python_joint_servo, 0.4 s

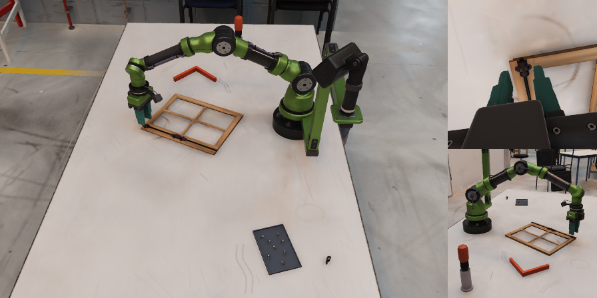R joints -8 55 -9 60 -14 77 3, 562 36 50, 0 0 -100, -42 -91 -1, 30. Camera 219 1229 1043, 3 -72 -69, -100 -4 -1
arm.servo_j([-0.139, 0.958, -0.151, 1.049, -0.242, 1.346, 0.050])
arm.gripper.move(0.030)

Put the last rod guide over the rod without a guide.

arm.servo_j([-0.140, 0.954, -0.152, 1.044, -0.247, 1.358, 0.047])
